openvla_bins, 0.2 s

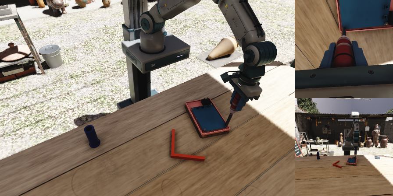R 348 26 710, 2 72 69, -21 -67 71, 30. Base. Camera 688, -2 -72 -69

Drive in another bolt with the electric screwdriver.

128 128 129 128 128 128 1 128 128 128
